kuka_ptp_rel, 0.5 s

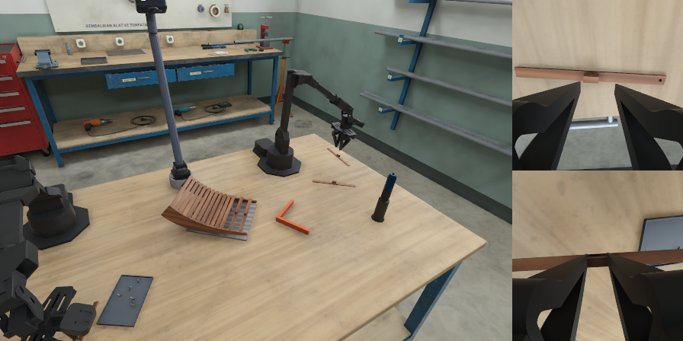R joints 1 39 60 13 84 -59, 583 -417 83, -4 23 -97, -84 51 16, 17. L joints -79 3 120 0 57 3, 122 790 57, 0 0 -100, -99 14 0, 32. Camera 1048 -253 751, -72 43 -54, 49 87 4

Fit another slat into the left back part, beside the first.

R: PTP_REL {A1 13.10, A2 -1.54, A3 1.73, A4 -0.41, A5 -6.07, A6 -22.36}
R: GRIP(11.9)
